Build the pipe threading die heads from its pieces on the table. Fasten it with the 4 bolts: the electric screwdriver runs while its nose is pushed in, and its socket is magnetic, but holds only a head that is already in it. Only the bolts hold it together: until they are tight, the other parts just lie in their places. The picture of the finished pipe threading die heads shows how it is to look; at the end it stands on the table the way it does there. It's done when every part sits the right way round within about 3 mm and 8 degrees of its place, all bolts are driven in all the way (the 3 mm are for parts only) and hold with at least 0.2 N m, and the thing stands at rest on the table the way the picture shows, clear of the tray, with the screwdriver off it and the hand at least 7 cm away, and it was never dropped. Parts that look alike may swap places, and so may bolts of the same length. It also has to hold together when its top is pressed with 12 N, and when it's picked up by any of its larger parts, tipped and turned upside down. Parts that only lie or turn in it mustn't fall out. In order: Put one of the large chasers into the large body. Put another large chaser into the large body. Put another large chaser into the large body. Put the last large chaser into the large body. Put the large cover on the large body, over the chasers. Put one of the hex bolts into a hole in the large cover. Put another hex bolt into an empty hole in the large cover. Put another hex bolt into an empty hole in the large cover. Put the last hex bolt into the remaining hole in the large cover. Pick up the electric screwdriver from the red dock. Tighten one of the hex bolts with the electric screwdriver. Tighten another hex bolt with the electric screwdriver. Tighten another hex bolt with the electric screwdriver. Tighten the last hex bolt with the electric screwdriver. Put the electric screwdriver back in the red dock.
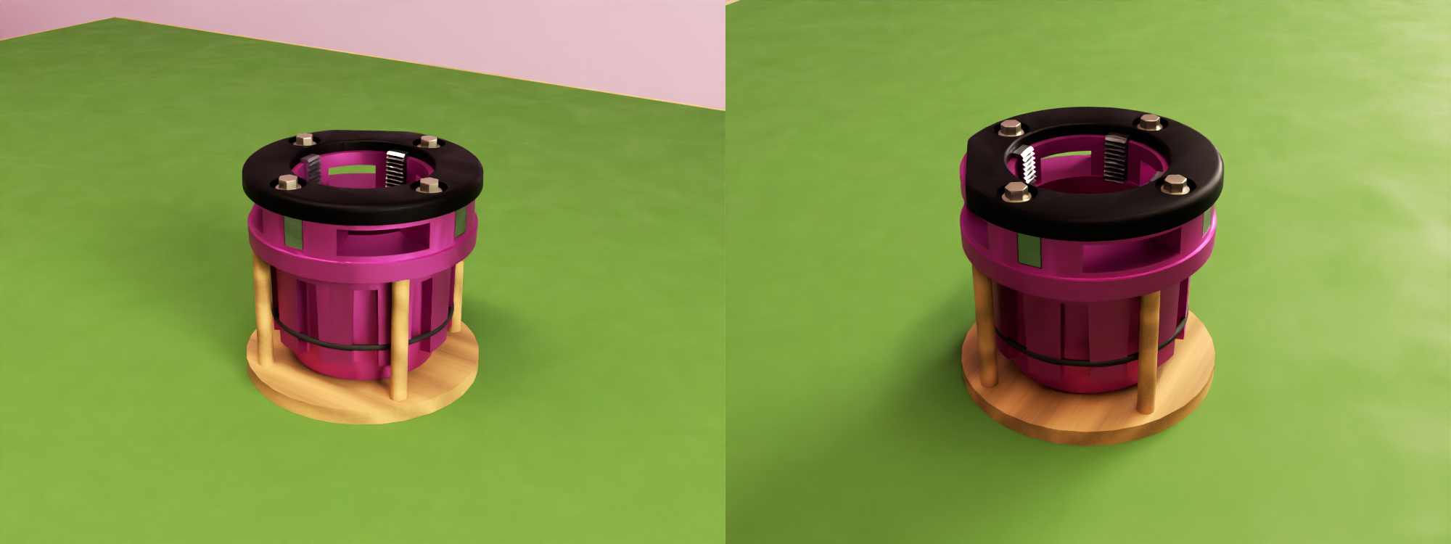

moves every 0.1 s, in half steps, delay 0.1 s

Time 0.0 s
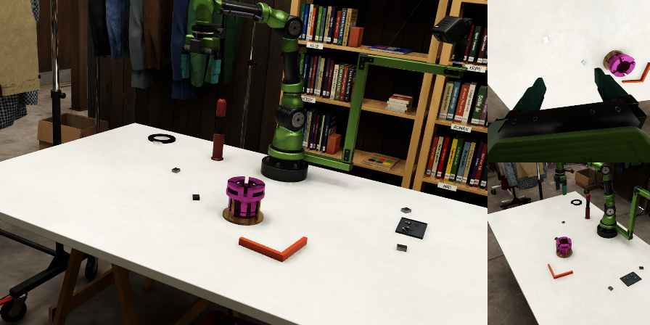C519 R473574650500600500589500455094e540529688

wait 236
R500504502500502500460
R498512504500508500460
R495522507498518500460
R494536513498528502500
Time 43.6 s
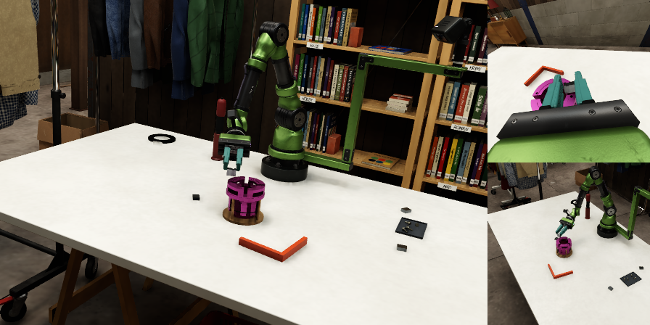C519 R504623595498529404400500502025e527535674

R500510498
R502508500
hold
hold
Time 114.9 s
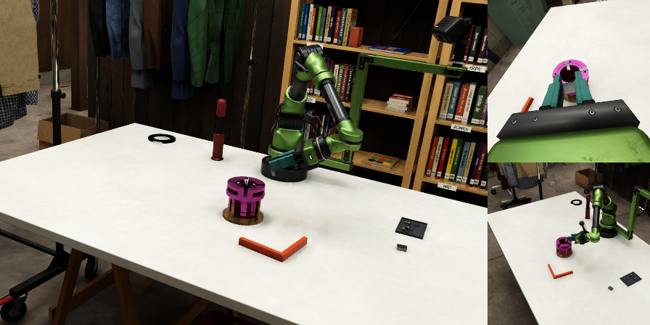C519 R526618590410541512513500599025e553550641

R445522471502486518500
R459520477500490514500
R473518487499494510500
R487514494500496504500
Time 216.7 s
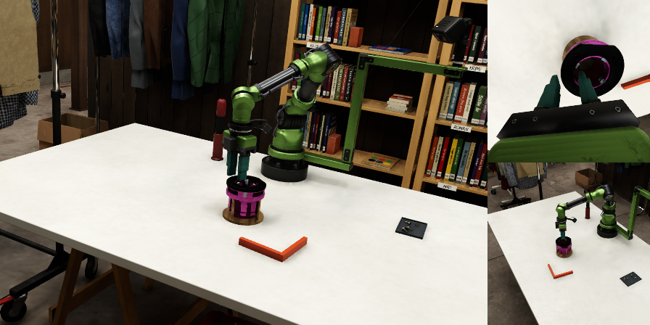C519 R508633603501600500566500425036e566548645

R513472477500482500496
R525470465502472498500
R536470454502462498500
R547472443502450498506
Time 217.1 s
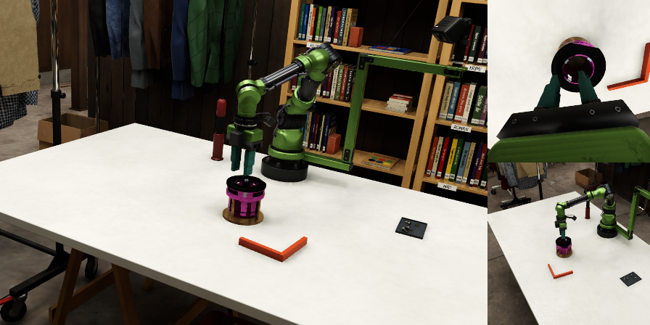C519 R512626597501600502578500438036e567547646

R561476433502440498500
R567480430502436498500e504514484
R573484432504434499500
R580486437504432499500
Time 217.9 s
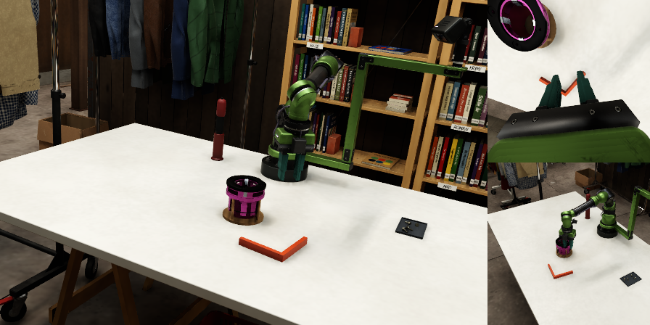C519 R544619570498600507596500529032e568552641

R601498468502434500500
R602502476502434500500
R601506484502434502500
R602510492502434502500
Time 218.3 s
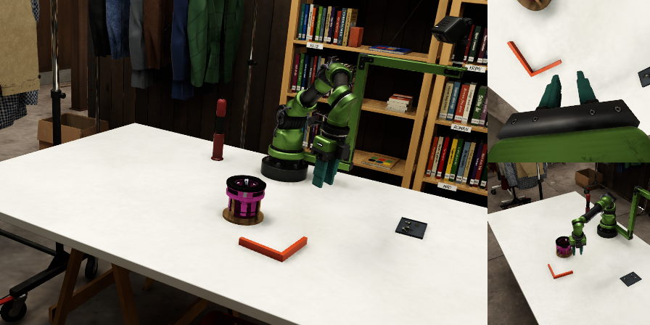C519 R566618564493600507569500572032e573557638

R601514500502434502500e524508503
R600514508502434502500e513500508
R597514514500436504500e509496507
R598518518500436504500e509496509
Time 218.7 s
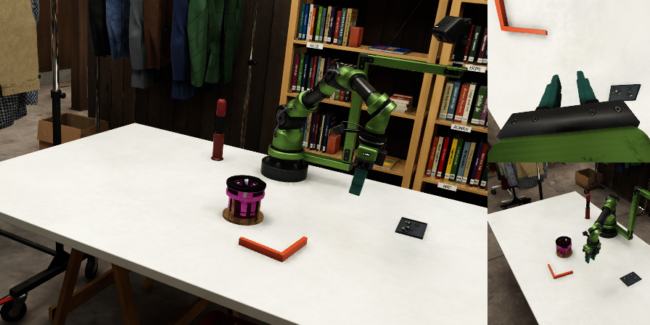C519 R588621565488599504526500597032e578559639

R598522524500436502500e509498507
R595526534500436502500e507494509
R591528544500436504500e505492511
R589530549500438504500e501492508
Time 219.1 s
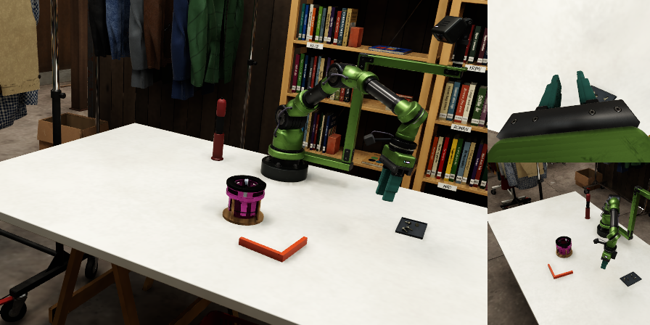C519 R609627571485599497477500597032e580558640

R586534553498438502500
R582536556498438502500e505494509
R577536560500438502500e502498502
R571538559498440502500e502500500
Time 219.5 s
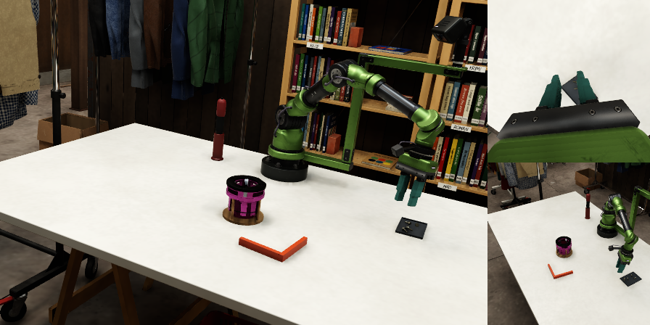C519 R627634583486598488435500576032e582557643

R565540560498444502500
R554538555498452500500e504506497
R542536548500460500500
R530532534500472500500
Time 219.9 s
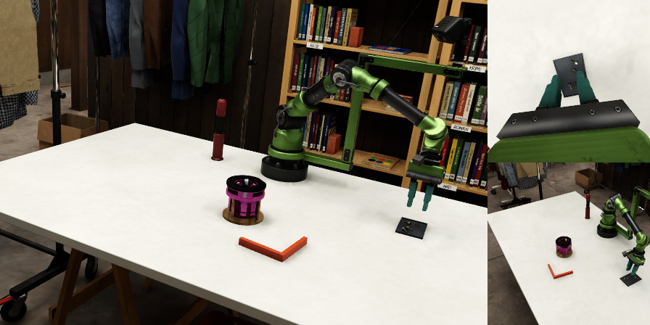C519 R641643597491598482409500542032e583558642

R521528527500480500500e505508495
R512520516500488500500
R505512505e497508490
hold
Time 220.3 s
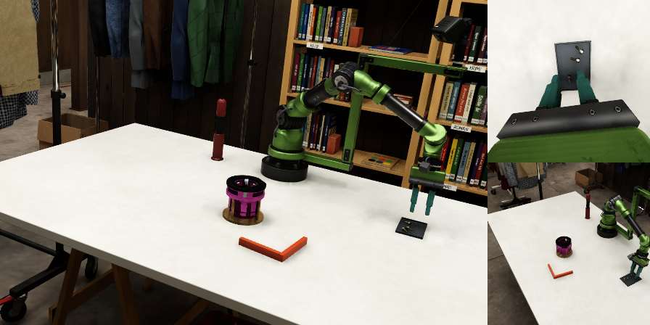C519 R645648601493598481405500532032e584559642

R500502500
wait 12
R500500500500500500481
R498504498
R499510496498502500500
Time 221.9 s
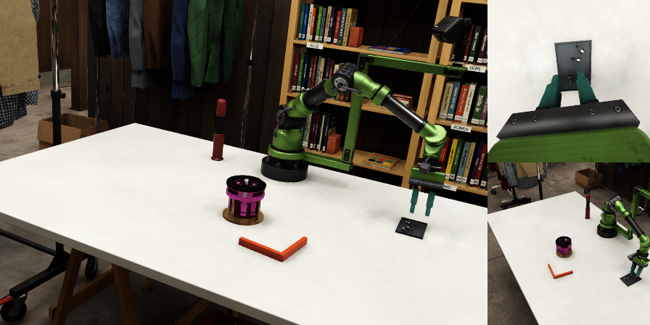C519 R645648601493598481405500532032e584560641

R499518494
R499524494500504500500
R497528492
R499526494500502500500
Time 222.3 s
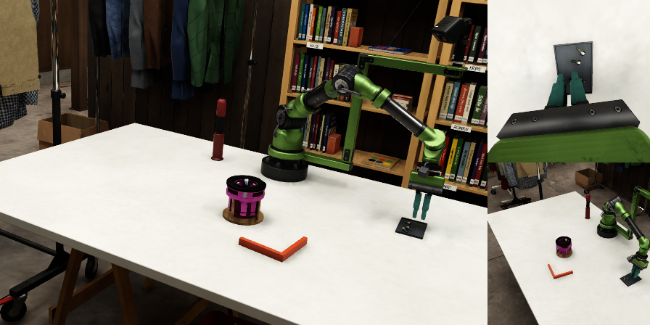C519 R644652599493598480406500534013e585562640

R499522496
R500518498
R500512500
R500508502
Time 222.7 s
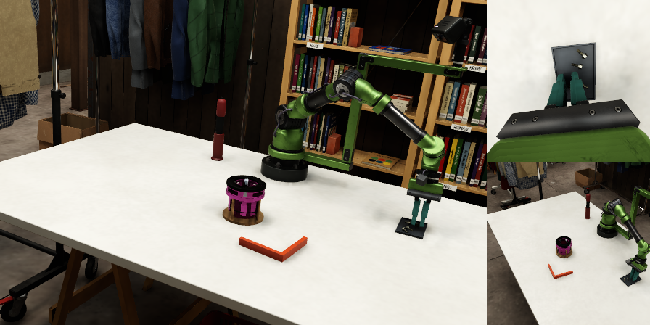C519 R644657598493598480406500535013e586564638

hold
hold
R500498500500500500487
hold
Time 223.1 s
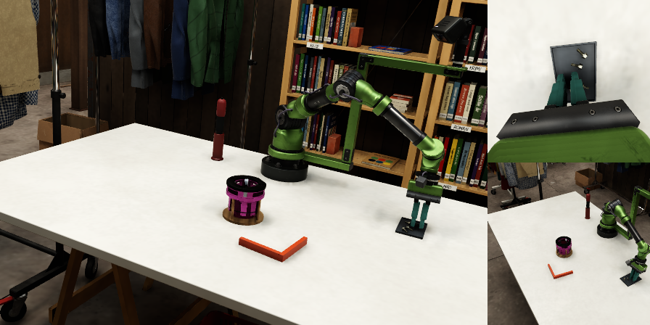C519 R644658599493598480406500535013e586565638

R500500500
hold
hold
hold
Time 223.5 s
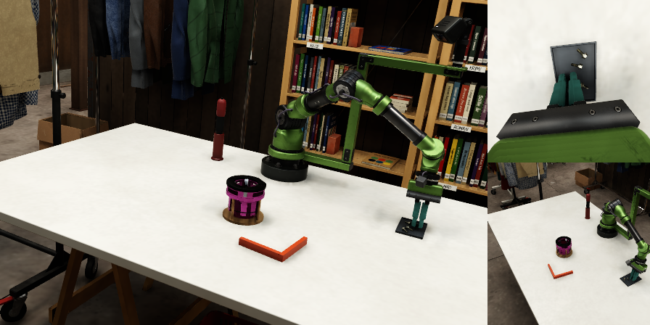C519 R644658599493598480406500535008e586565638

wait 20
R500498500
R500496500
R500490500
R498484500
R490476499498504502500
R480470498494506503500
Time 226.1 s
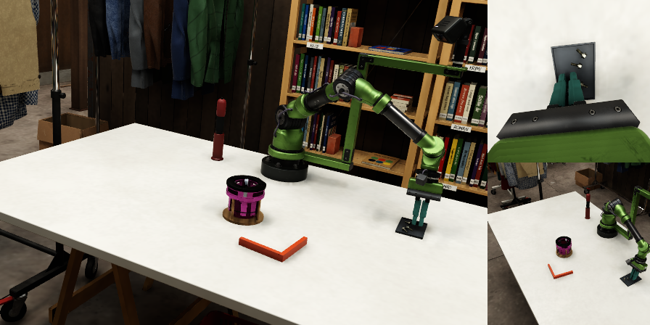C519 R644656599493598480406500535008e585563639

R464466496489510505500
R446464493483514506500
R429462491479518509500
R413462489474522515500
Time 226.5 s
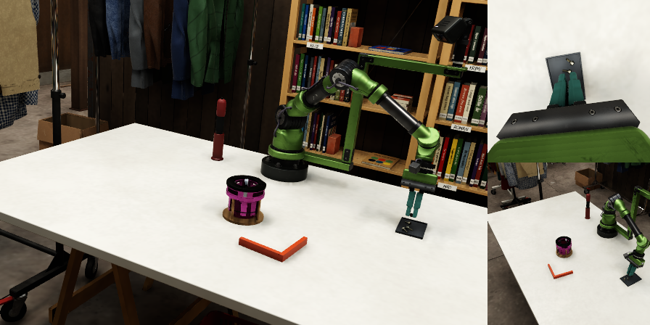C519 R636648598488596473409501542008e582556643

R401464490471526519500
R394464491471528521500e480464534
R390464490473528523500e473474521
R387466488473528523500
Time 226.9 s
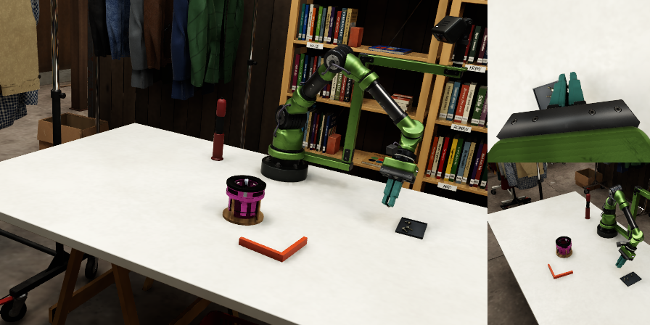C519 R612639595468584457420500560008e575545653

R384468490473528525500
R386468492474528527500
R386468494476528529500
R390470494476528529500e489502493
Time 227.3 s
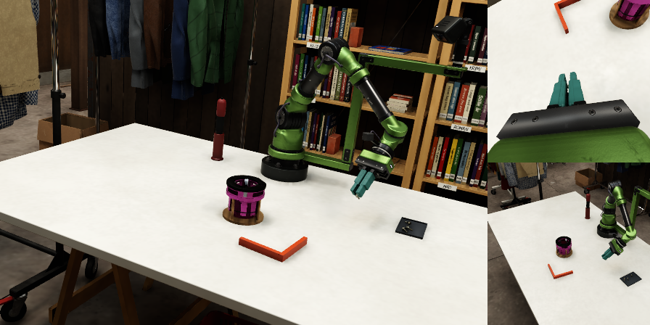C519 R590633593447569451432500573008e574542656

R390474494478528532500
R386474494480530532500
R386476496482530532500
R385478498484528534500
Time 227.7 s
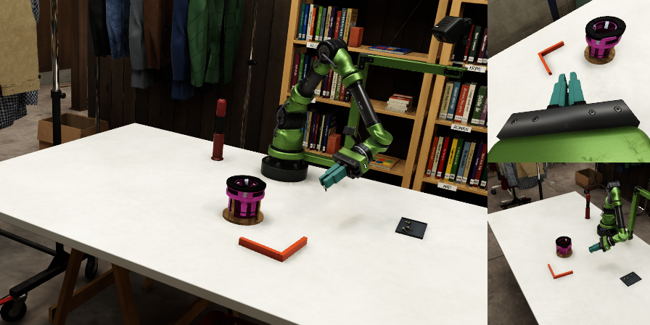C519 R562626592421543457452500588008e572543653

R389482498486528534500
R393486499488528533500
R405492500490524531500
R421498502493520527500
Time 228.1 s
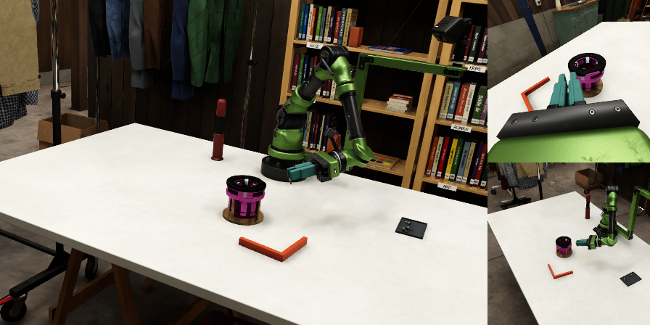C519 R538623592406518472472500596008e574549646

R437502502495516522500e496530465
R456506501496512514500
R472510501499508508500e506520483
R488510501500502504500
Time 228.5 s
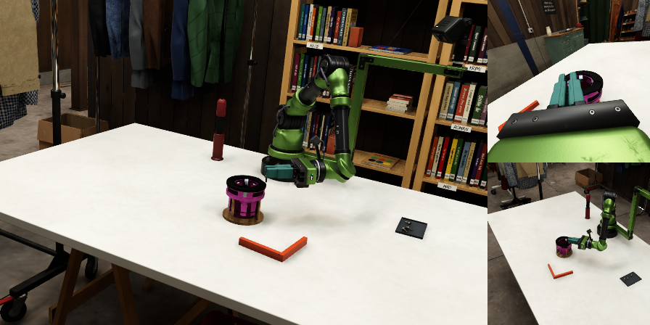C519 R527623592402504482482500598008e573554641

R498508500
R500504498500500500500
hold
R500500500
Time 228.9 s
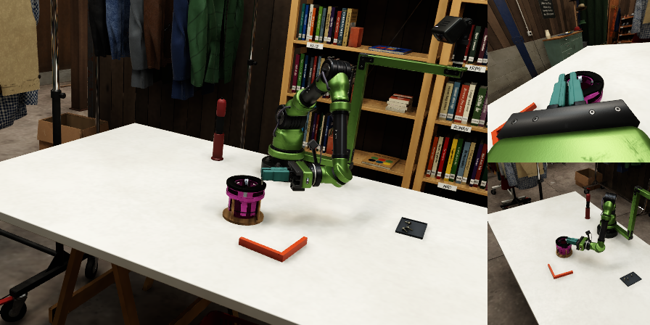C519 R525625592402502483483500599008e575556640

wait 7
R500502500
R500504502
R500506502
hold
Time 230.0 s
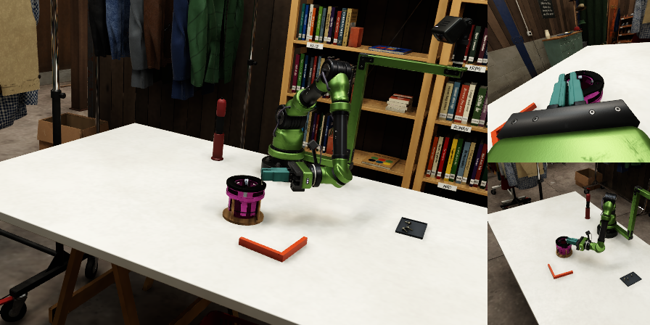C519 R525625592401502483483500599008e575556639

R500502500
R500502500
hold
R500504500
hold
R500506500
R500500500
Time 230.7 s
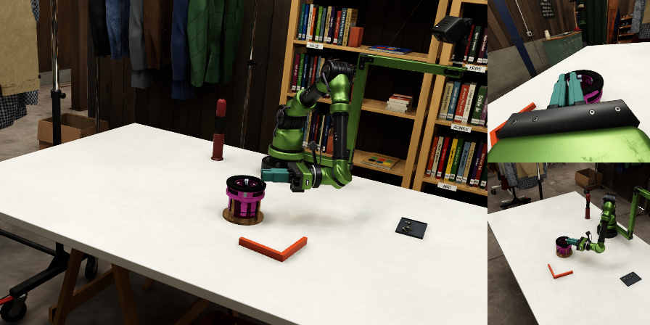C519 R525626592401501483483500599008e575557639

hold
hold
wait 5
R498498500
hold
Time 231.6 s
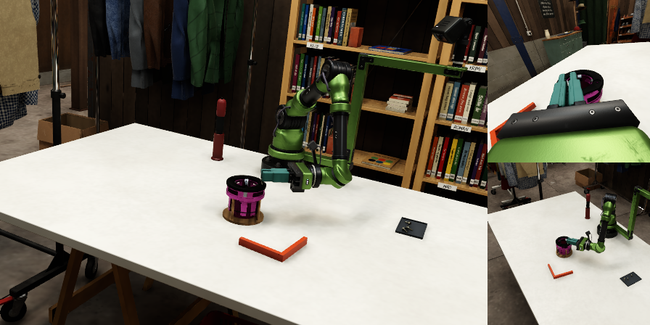C519 R525626592401502483483500599008e575557639

R500498500
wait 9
R498502498
hold
R500502500
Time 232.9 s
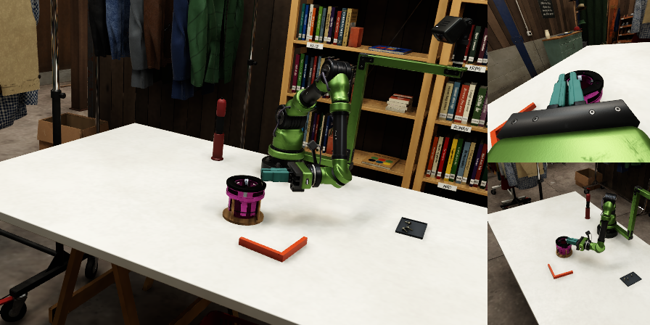C519 R525626592401502483483500599008e575557639

R500502500
R500502500
R500502500
R500504500
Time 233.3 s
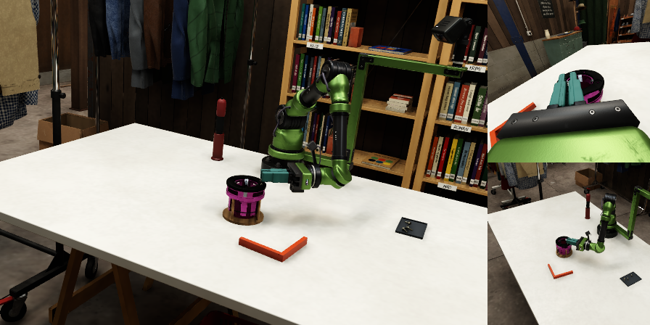C519 R525626592401502483483500599008e575557639

R500504500
R500504500
R500504500
R500506500
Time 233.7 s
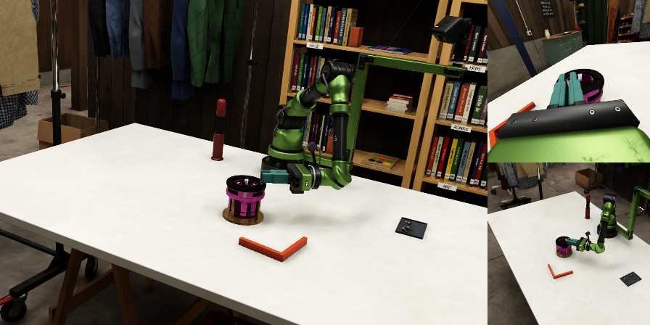C519 R525627592401502483483500599008e575557639

R500508500
R500506500
R500504500
R500504500
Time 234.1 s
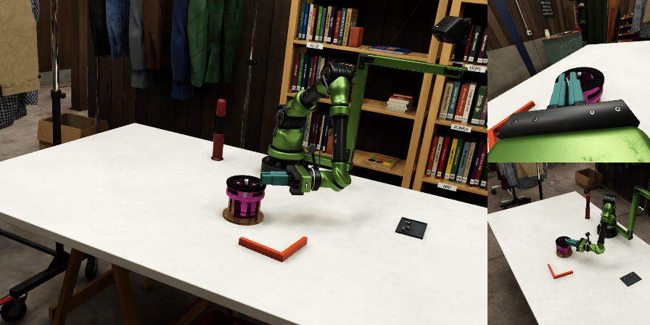C519 R525628592401502483483500599008e575558638

R500504500
hold
R500500500
hold
hold
